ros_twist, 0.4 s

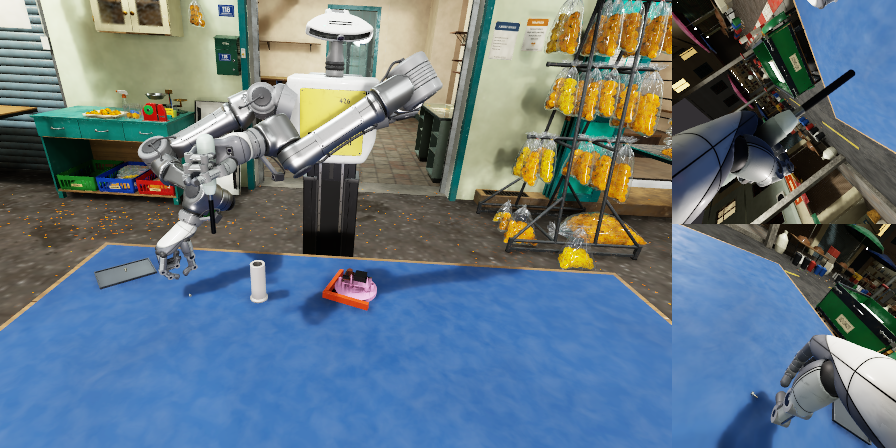R 560 -378 53, 0 10 -100, 66 -74 -7, 0, tips 18 38 122, 19 63 124, 7 47 80, -11 43 71. L 738 -232 393, 99 -9 -11, 11 99 12, 0, tips 19 -52 133, 17 -65 134, 7 -41 78, -10 -37 74. Base. Camera 1391 39 628, -90 -1 -43, -3 100 5

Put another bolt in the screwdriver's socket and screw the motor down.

right_twist: {linear: {x: 0.011, y: 0.032, z: -0.013}, angular: {x: 0.25, y: -0.40, z: -0.36}}
right_gripper: {position: 0.001}
right_thumb: {thumb_x: 0.000, thumb_y: 0.000, thumb_z: 0.000}
right_index: {index_x: 0.000, index_y: 0.000, index_z: 0.000}
right_middle: {middle_x: 0.000, middle_y: 0.000, middle_z: 0.000}
right_ring: {ring_x: 0.000, ring_y: 0.000, ring_z: 0.000}
left_twist: {linear: {x: 0.000, y: 0.000, z: 0.000}, angular: {x: 0.00, y: 0.00, z: 0.00}}
left_gripper: {position: 0.000}
left_thumb: {thumb_x: 0.000, thumb_y: 0.000, thumb_z: 0.000}
left_index: {index_x: 0.000, index_y: 0.000, index_z: 0.000}
left_middle: {middle_x: 0.000, middle_y: 0.000, middle_z: 0.000}
left_ring: {ring_x: 0.000, ring_y: 0.000, ring_z: 0.000}
cmd_vel: {linear: {x: 0.000, y: 0.000}, angular: {z: 0.000}}
